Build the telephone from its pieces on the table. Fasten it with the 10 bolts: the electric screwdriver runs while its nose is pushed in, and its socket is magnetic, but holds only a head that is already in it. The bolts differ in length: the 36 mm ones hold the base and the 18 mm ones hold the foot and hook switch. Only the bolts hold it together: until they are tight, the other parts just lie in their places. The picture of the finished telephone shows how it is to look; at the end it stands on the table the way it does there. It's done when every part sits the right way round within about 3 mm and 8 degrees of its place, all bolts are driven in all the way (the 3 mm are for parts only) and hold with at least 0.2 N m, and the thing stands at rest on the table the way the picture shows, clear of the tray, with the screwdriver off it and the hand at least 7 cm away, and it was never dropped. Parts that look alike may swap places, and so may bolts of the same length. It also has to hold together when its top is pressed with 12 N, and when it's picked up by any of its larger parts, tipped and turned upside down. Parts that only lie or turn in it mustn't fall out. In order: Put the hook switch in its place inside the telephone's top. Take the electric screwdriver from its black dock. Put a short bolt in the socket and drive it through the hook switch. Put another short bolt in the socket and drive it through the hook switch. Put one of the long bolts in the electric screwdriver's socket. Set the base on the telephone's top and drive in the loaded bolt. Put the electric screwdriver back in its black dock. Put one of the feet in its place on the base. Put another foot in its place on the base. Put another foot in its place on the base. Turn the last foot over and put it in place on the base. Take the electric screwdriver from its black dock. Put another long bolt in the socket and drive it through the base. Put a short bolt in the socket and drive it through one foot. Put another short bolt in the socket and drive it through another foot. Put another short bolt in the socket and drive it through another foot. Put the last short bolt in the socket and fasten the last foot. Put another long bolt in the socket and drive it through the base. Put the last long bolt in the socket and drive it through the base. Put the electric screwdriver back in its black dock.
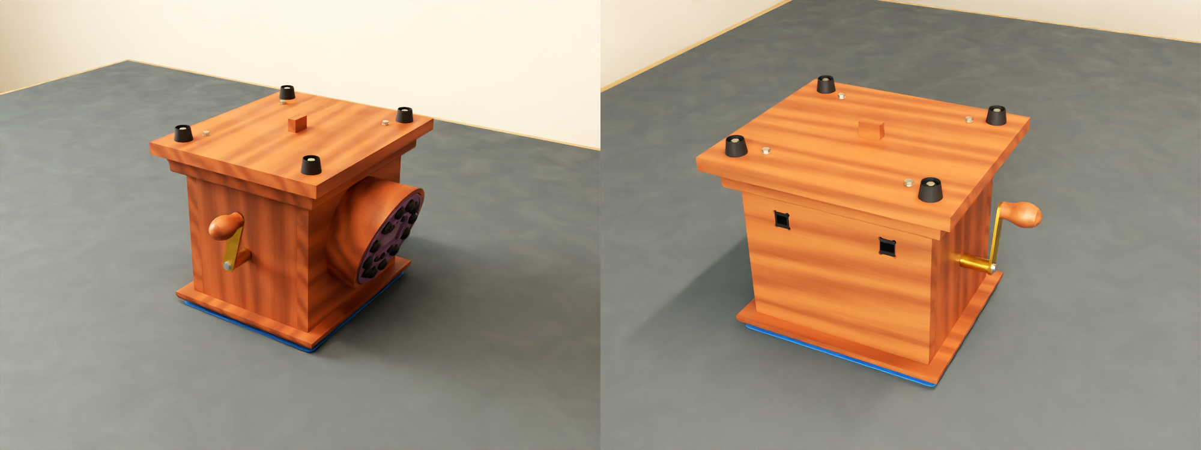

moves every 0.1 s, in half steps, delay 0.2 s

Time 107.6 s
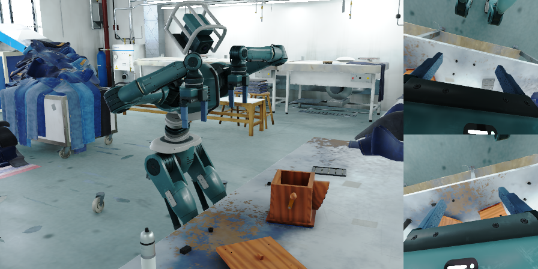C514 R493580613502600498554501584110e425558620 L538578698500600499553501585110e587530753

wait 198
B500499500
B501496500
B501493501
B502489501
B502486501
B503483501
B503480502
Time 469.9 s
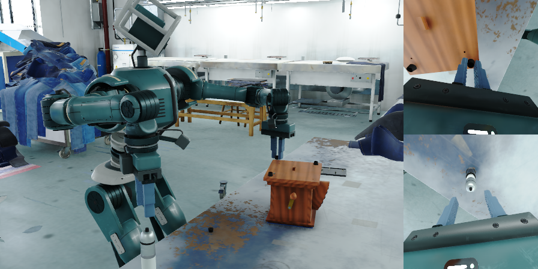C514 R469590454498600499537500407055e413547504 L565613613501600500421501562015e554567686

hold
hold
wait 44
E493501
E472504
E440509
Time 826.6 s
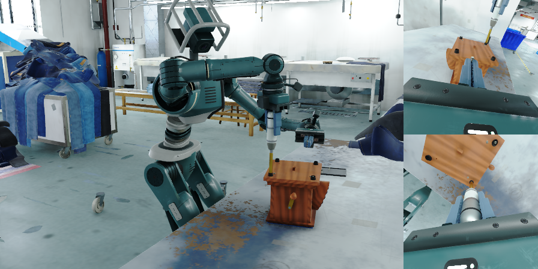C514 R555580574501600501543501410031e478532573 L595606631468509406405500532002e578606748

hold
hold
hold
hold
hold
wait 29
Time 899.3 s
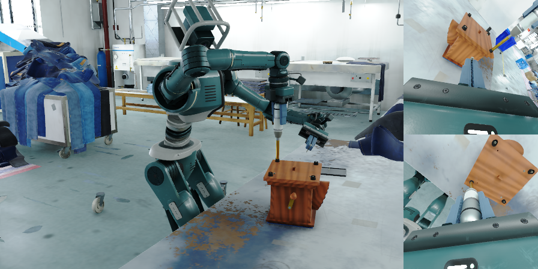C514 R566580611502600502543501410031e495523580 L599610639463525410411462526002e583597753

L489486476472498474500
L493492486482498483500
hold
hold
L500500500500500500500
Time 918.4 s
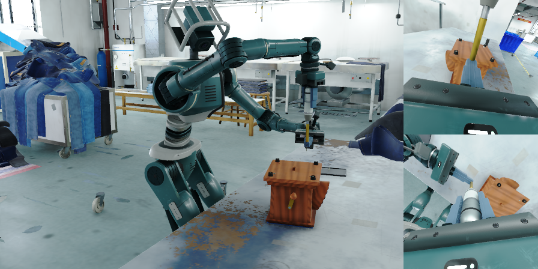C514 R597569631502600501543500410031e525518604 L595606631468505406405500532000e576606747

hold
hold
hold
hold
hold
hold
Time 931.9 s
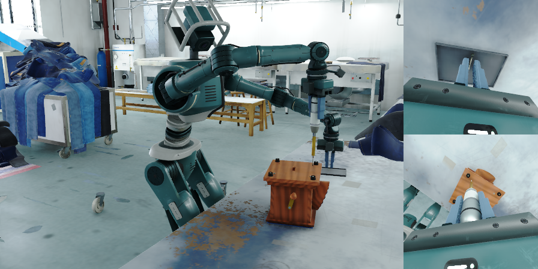C514 R594573597501600501543501410031e518523593 L641653703498600500592501462010e592580759

R500506500 L502508501
R500504500
L500502500
hold
hold
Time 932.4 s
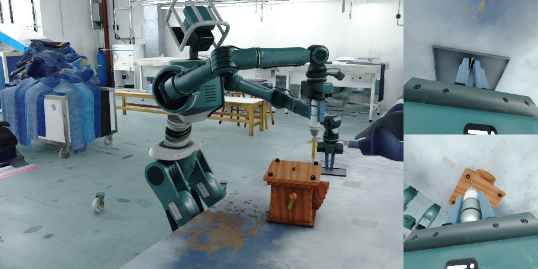C514 R594575597501600501543501410031e518525592 L642655704499600500592501462010e591582758

hold
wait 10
L500502500500500500497
R500502500
R500508500
R499514502 L500502500500500500497
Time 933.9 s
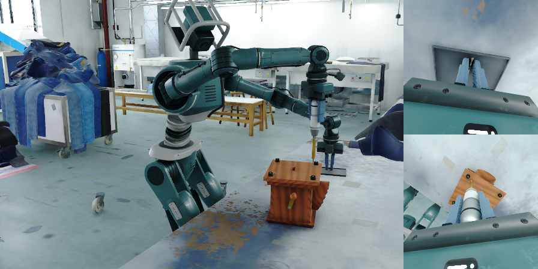C514 R594575597501600501543501410031e518525592 L642655704499600500592501462009e591582758

R501516503
R502516501
R500514500
R500514500
R500514500 L500502500500500500508
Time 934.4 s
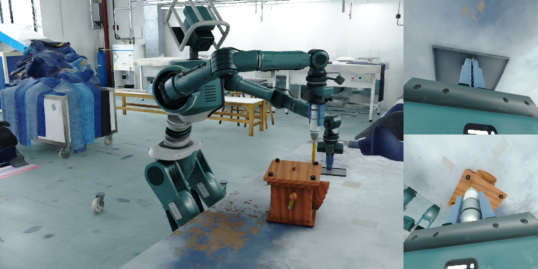C514 R595579597501600501543501410031e518526591 L642655704499600500592501462002e591581758

R501512498
R501516498
R501516498 L500498500
L499492502
L500480500
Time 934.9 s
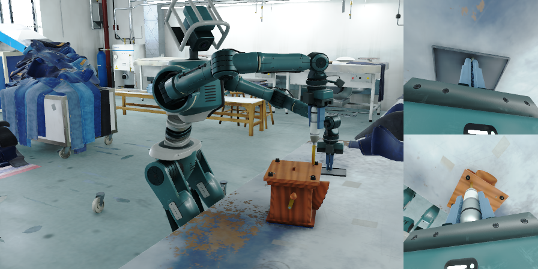C514 R595581597501600501543501410031e518527591 L642655704499600500592501462002e591582758

L500466500
R500512500 L498456496500506500500
L497450491500512500500
R500512500 L491454482500526500500
L486460474500540500500
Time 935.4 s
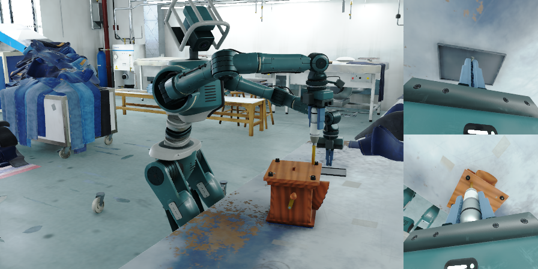C514 R595581597501600501543500410031e518527591 L641649704499600500592500461002e592579760

R498512499 L479468467502554501500
L476474457502566501500
R499512497 L470478451500576500500
R502512497 L469478448498580499500
L469478448499580497500
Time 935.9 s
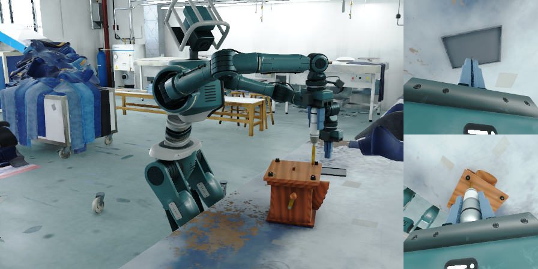C514 R594581597502600501543500410031e518527591 L636639696499600501570501428002e593575759

R501512498 L467480445501584496500
R500512500 L467478445499584490500
L471476447498582489500
L473476446496578488500
L473476443493578486500
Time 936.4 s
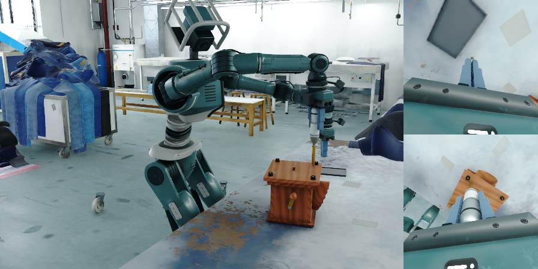C514 R595582597501600501543501410031e518527591 L627633682504600499502499400002e595572753

L474478442488576482500
R501512498 L474476442483574479500
L473474439472568477500
L471474440465564477500
L469474438459562475500
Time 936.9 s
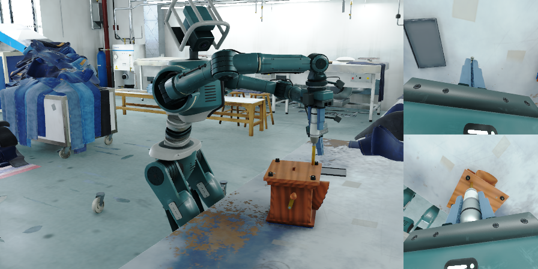C514 R595582597501600501543501410031e518527591 L619627668514598485437497423002e595570751

L467472437453562476500
R501512498 L466472436450560478500
L466470436446554483500
L462470438443550488500
R500512500 L461468443441544494500
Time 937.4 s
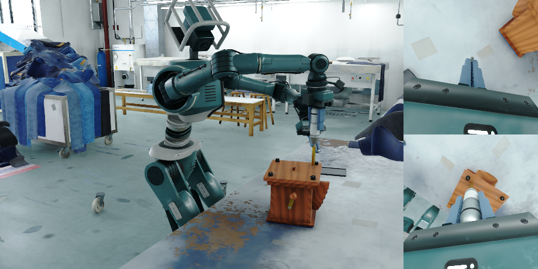C514 R595582597501600501543501410031e518528591 L610619653514580442404495471002e593574759

L462468448440538501500
L461468450440536503500e455600477
R501512498 L468470455442534504500
L471476461448530506500
R499514497 L475478469456524504500
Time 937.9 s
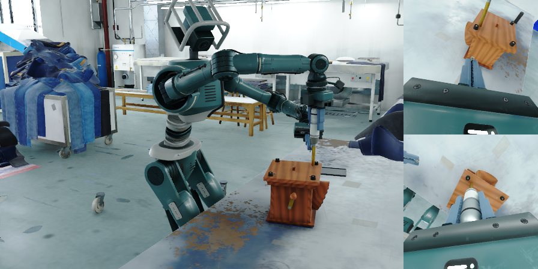C514 R595582597501600501543500410031e518528591 L600611639487540409401496512002e587590760

L482484476467518502500
L491490484480510501500
R501512498
hold
hold
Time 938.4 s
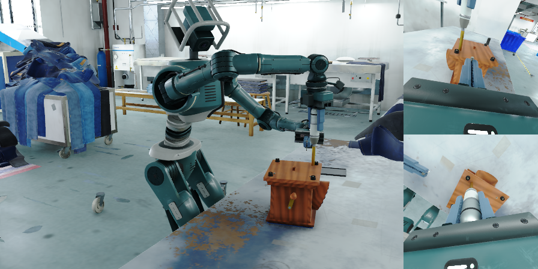C514 R595582597501600501543501410031e518528591 L595606631468506405405500532002e577606748

R500512500 L500502500500502500500
hold
L501500498
R501512498
hold
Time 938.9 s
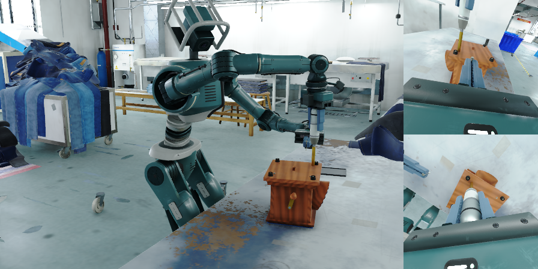C514 R595582597501600501543500410031e518528591 L594606631467505406406500533002e576606748

hold
R500512500
hold
hold
R501512498
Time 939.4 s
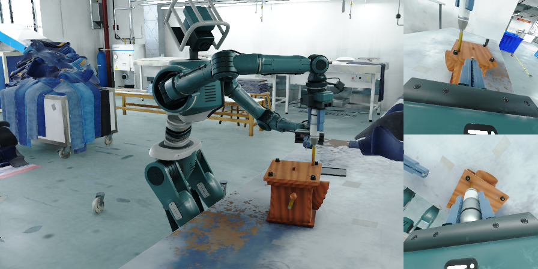C514 R595583597501600501543500410031e518528591 L594606631467505406406500533002e576606747

hold
hold
hold
hold
hold
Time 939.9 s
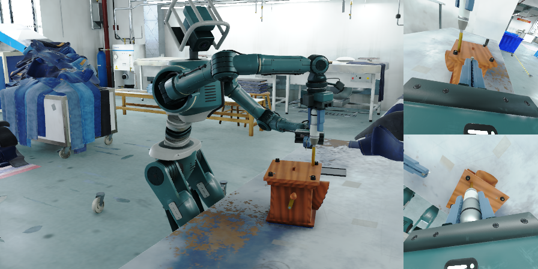C514 R595583597501600501544501410031e518528591 L594606631467505406406500533002e576606747

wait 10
R501510498
R501508498
R501504498
R500498500
R500486500
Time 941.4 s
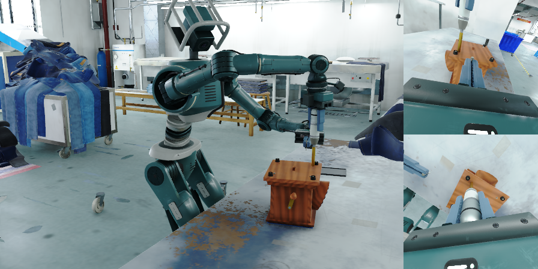C514 R595582597501600501543501410031e518528591 L594606631467505406406500533002e576606747

R500474500
R500456507
R502448518
R503448531
R503452545
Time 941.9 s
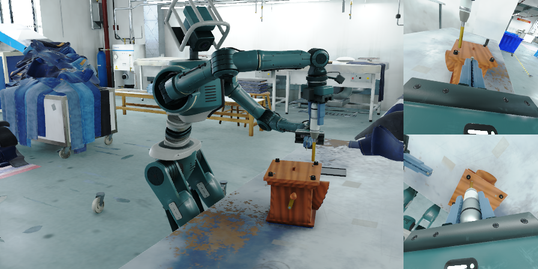C514 R595576598501600501543501410031e518526591 L595606631467505406406500533002e576606747

R503456564e508470527
R505460583
R506468588
R504476584
R502486569
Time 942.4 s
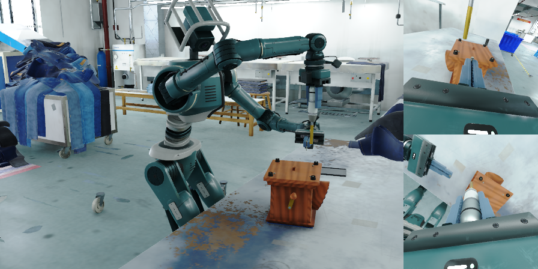C514 R596565614501600501543500410031e520519598 L595606631467505406406500533002e576606747

R504496558
R504506544
R502514530
R499514516
R499512509
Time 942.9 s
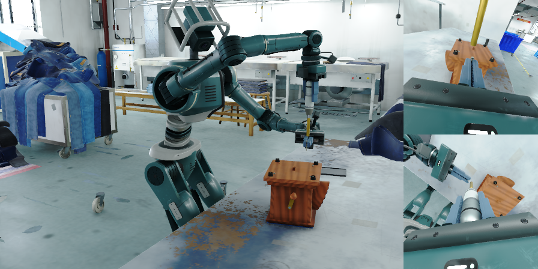C514 R597564629501600501543500410031e524516604 L595606631467505406406500533002e576606747

hold
hold
R500498500
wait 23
R500504500
R499510502
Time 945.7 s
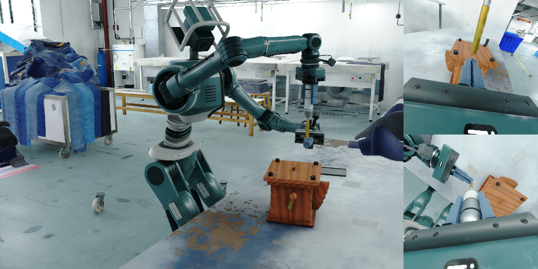C514 R597566631501600501543501410031e525517604 L595606631467505406406500533002e576606747

R500516500
R500516500
R500516500
R500516500
R500516500
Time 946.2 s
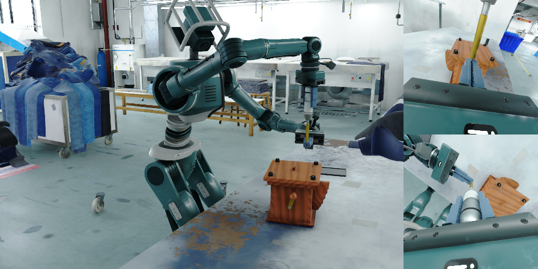C514 R597569631501600501543501410031e525518604 L595606631467505406406500533002e576606747

hold
R498508499
hold
R500506500
hold
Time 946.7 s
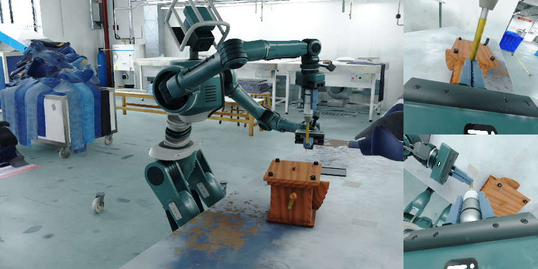C514 R597571631501600502543501410031e525519603 L595606631467506406406500533002e577606748

R499500502
R499494502
R500494500500500500500
Re497494501 L500498500500500500508
L500500500500500500490
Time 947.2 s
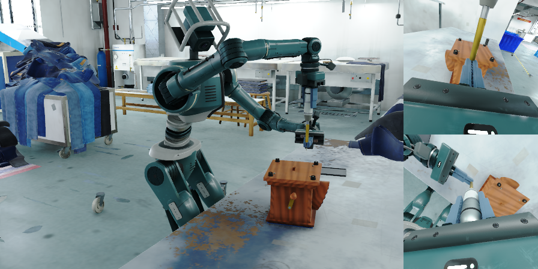C514 R597569631501600501543501410031e525519604 L595606631467505406406500533001e577606747

hold
hold
hold
hold
hold
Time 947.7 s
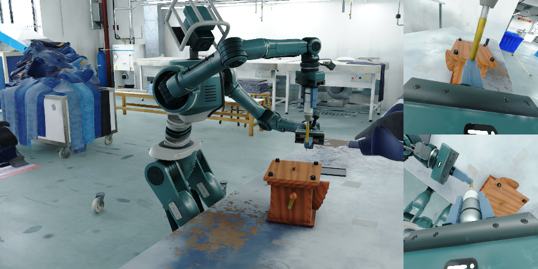C514 R597569631502600501543500410031e525518604 L595606631467505406405500533000e577606747

hold
hold
hold
hold
hold
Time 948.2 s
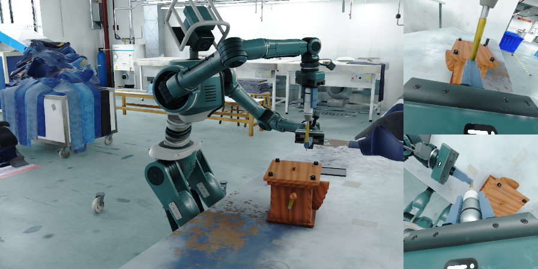C514 R597569631501600501543501410031e525518604 L595606631467506406406500533000e577606747

hold
hold
hold
hold
hold
hold
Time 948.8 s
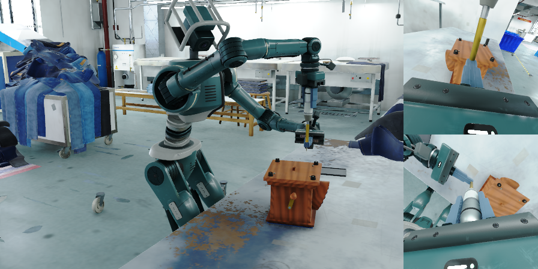C514 R597569631501600501543501410031e525518604 L595606631467506406405500533000e577606747

hold
hold
hold
hold
hold
hold
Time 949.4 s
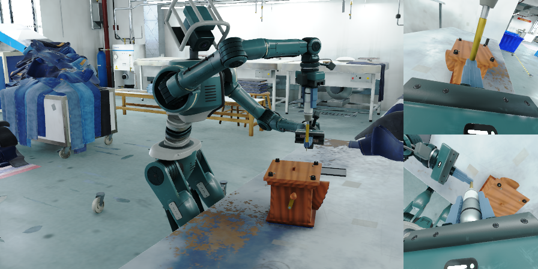C514 R597569631501600501543501410031e525518604 L595606631467505406406500533000e577606747

hold
hold
hold
hold
hold
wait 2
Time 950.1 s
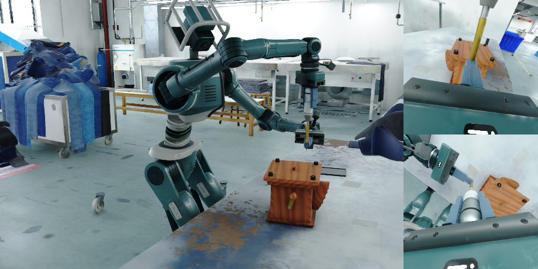C514 R597569631501600501543501410031e525518604 L595606631467506406406500533000e577606747

hold
hold
hold
hold
hold
hold
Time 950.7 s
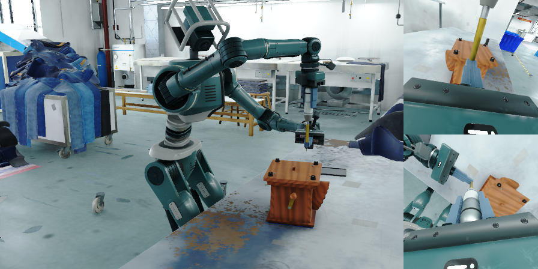C514 R597569631501600501543501410031e525518604 L595606631467506406406500533000e577606747

hold
hold
hold
hold
hold
hold
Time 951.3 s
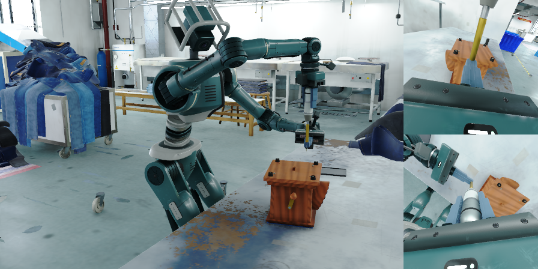C514 R597569631501600501543501410031e525518604 L595606631467506406405500533000e577606747

hold
hold
hold
hold
hold
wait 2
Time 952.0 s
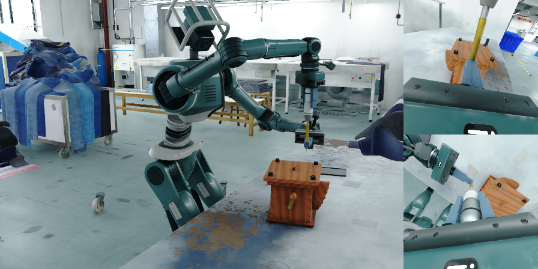C514 R597569631501600501543501410031e525518604 L595606631467506406405500533000e577606747

hold
hold
hold
hold
L499498502500500500514
hold
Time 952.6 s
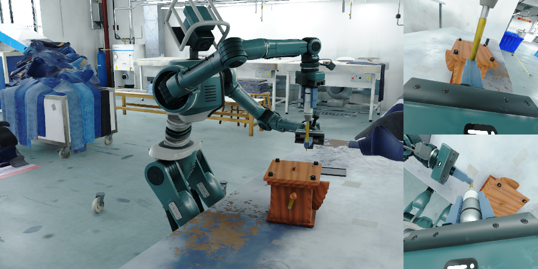C514 R597569631501600501543501410031e525518604 L595606631467505406405500533000e577606747

hold
hold
hold
hold
hold
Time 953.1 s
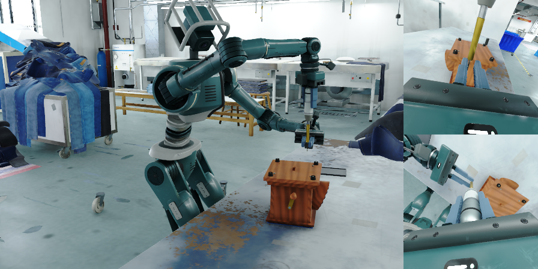C514 R597569631502600501543500410031e525518604 L594606631467506406406500533014e577606748

hold
L500500500
R498498499
R498492499
R495486497
R490480493 L502500501
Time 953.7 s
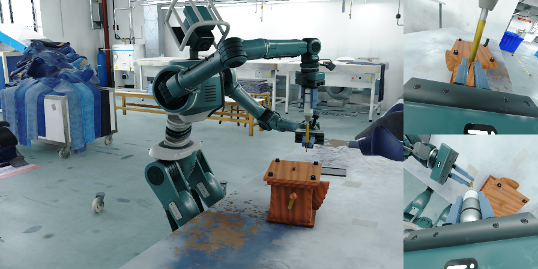C514 R597570631502600501543500410031e525518604 L595606631467505406405500533014e577606748

R478478483 L504500508
R464478471 L505498518
R450484459 L504498534507500497500
R440490450 L506494549514502493500
R434496444 L506492571526504486500
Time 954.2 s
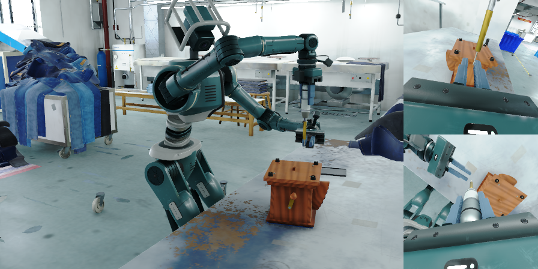C514 R592566628502600501543500410031e521516600 L595606633467505406405500533014e577606749

R433500441e431500452 L503492586537506481500
R438504445 L502490595543508478500
R442506450 L501486599550508476500
R451506458 L498484607557510473500
R461504469 L496482610558510471500
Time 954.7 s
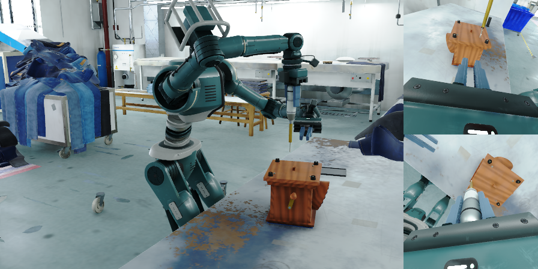C514 R576565614502600501543500410031e504516587 L596604652467533412407504536014e584593767

R474502481 L499482610558510471500
R488502489 L500482608558510471500
R495500497 L502480609558510471500
R498500499 L503478615559510469500
L502476609557510473500
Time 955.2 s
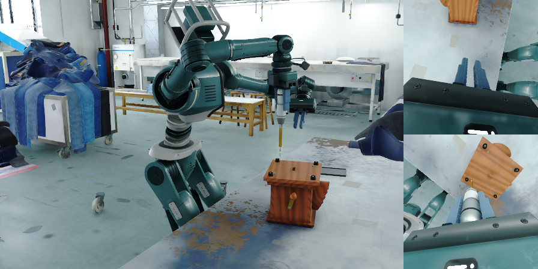C514 R567567606502600501543500410031e495519582 L596599680476578443411506546014e589572781

L502476598553508475500
L501478585546508478500
L500480572538506482500
L500488550527504489500
L500492529516504494500
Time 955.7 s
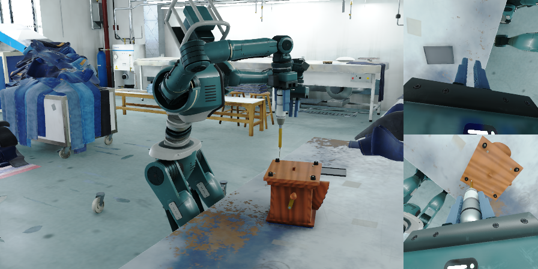C514 R567567606502600501543500410031e494519581 L597593707495599486416503554014e589559785

L501496513
hold
hold
hold
hold
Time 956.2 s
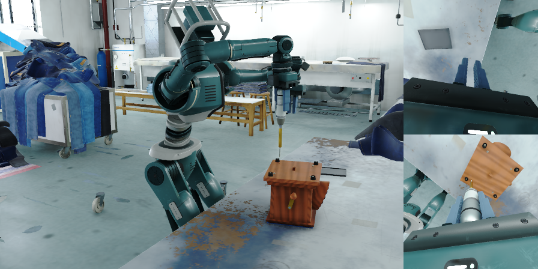C514 R567567606502600501543500410031e494519581 L597591714501600500418501557014e589556785

hold
hold
hold
hold
hold
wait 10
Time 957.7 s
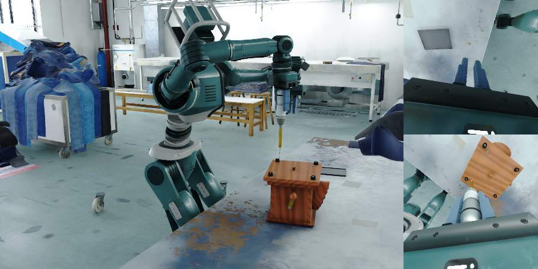C514 R567567606502600501543500410031e494519581 L597591714501600500418501557014e589556785

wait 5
R500504500
R500514500
R498522499
R498524499
R497522501
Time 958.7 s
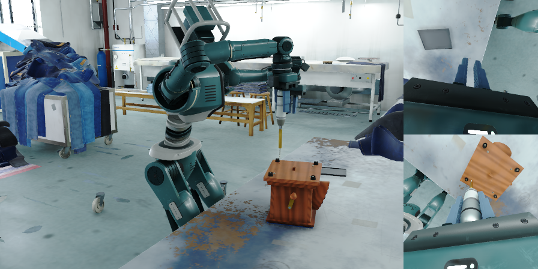C514 R567568606502600501543500410031e495520581 L597591714501600500418501557014e589556785

R499520502
R499514502
R500510500
hold
hold
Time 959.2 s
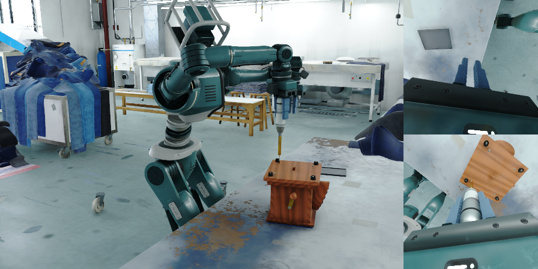C514 R567574606502600501543501410031e494522580 L597591714501600500418501557014e589556785

R500498500
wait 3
R498502499
R498506499
R498512499e499498502
R498516499
